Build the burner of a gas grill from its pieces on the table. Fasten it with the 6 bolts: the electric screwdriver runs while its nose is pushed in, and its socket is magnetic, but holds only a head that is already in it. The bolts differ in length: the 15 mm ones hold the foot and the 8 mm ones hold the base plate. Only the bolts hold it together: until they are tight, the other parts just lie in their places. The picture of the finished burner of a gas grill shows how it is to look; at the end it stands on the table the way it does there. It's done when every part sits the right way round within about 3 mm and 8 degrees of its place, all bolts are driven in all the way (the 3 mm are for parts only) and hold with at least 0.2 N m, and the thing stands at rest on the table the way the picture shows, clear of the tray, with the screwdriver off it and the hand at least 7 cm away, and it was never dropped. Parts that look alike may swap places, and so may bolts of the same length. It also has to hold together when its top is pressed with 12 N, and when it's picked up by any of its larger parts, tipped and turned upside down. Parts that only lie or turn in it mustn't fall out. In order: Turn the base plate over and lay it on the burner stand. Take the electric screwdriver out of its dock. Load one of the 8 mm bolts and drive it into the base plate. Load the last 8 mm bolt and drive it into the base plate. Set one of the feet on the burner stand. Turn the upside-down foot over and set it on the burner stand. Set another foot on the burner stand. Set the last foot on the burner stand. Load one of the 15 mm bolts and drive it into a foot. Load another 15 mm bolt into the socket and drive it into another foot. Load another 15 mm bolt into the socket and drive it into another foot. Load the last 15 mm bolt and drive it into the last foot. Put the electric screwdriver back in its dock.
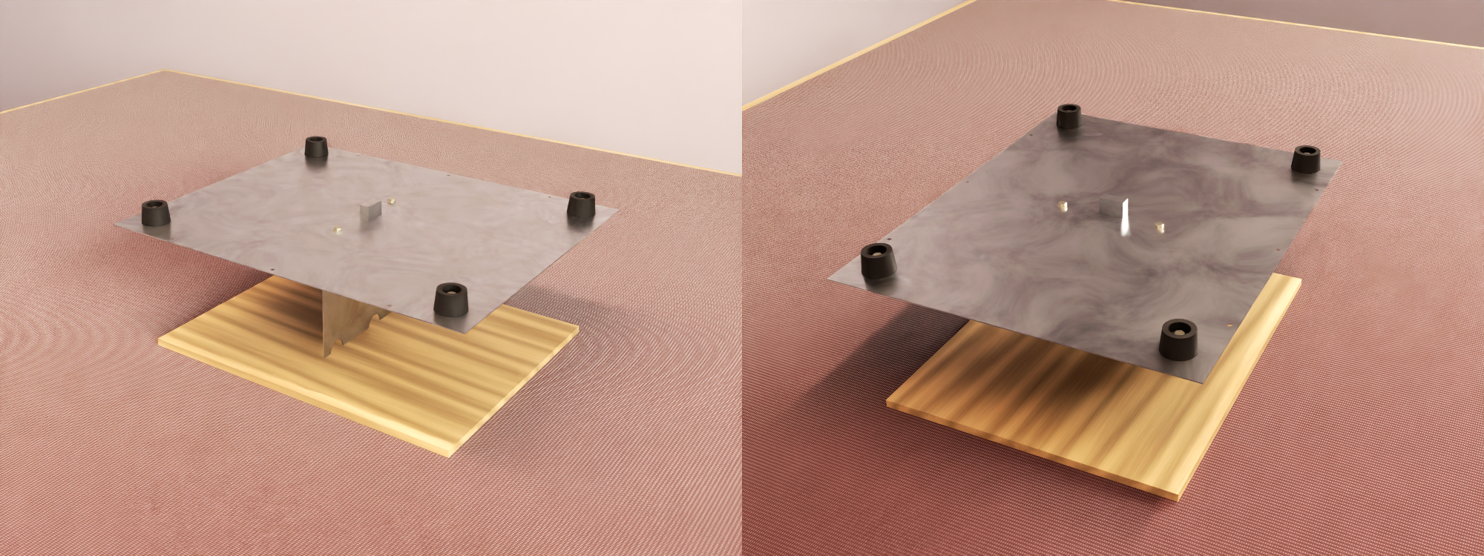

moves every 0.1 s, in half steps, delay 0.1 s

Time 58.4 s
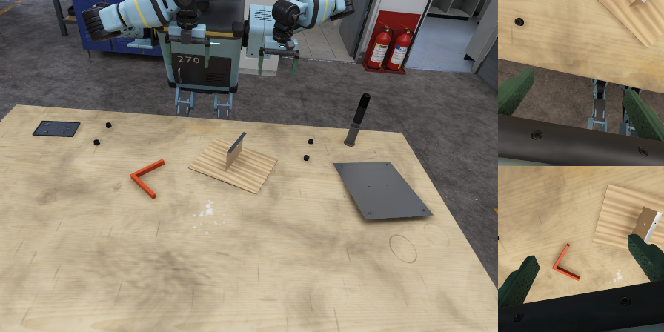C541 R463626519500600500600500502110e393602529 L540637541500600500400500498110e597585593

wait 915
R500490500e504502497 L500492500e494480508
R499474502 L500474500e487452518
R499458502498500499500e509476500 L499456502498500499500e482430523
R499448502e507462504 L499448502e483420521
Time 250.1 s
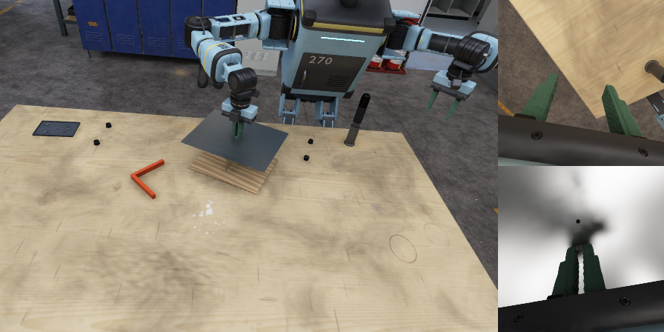C541 R508677493499600500592500460008e466612557 L675637493500600500425500566056e728600545

R500502500 L517502506500464500500
L516500508500470500500
R502498501501500498500 L513502506500476500500
L509502504500484500500
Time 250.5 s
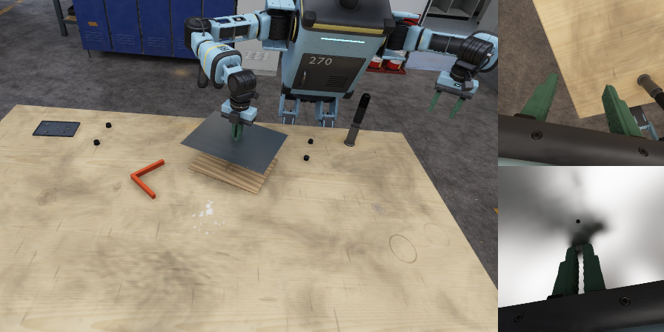C541 R508678492499600500592500460008e466613557 L678637494500600500411500546056e730600548

R500496500 L504502502500492500500
L502500501
hold
hold
hold
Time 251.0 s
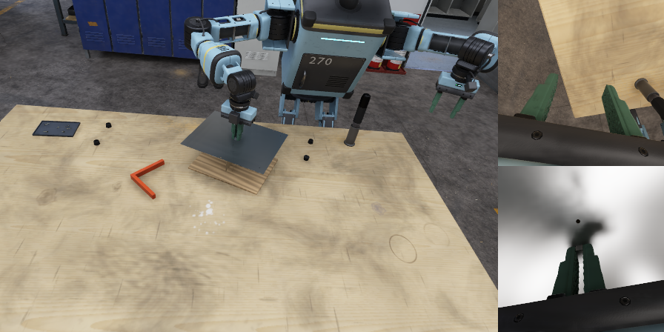C541 R508678493500600500592500460008e466613557 L679637495500600500409500541056e731600549

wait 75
R500502500
R502506501
R502506501
R502504501
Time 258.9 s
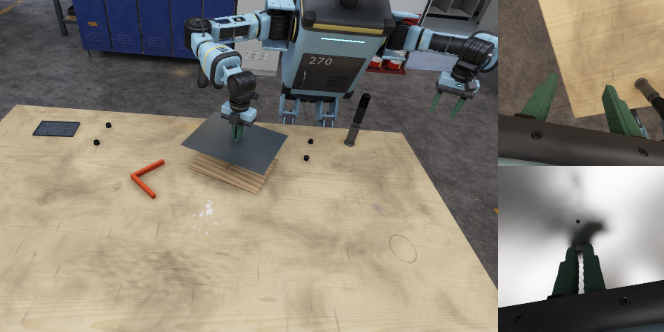C541 R508680493500600500592500460008e466613557 L679637495500600500409500541056e731600549

R500502500
R500500500
R500500500
R500502500
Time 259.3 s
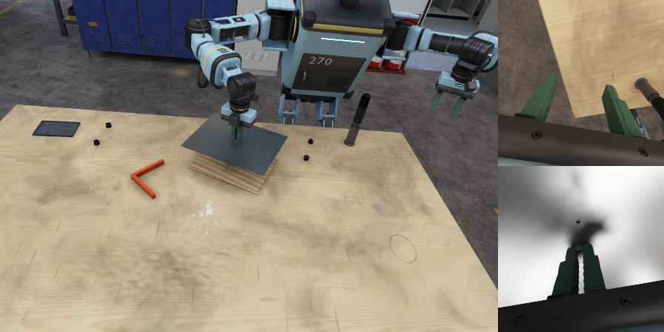C541 R508681492500600500592500460008e466614557 L679637495500600500409500541056e731600549

hold
hold
hold
hold
hold
hold
hold
R502500501
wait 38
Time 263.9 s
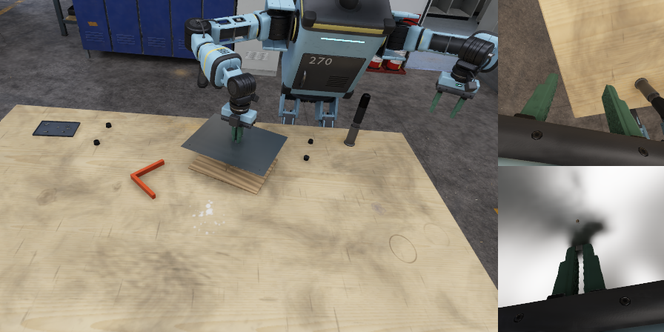C541 R508681493500600500592500460008e466614557 L679637495500600500409500541056e731600549

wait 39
R500500500500500500516
R500502500
hold
hold
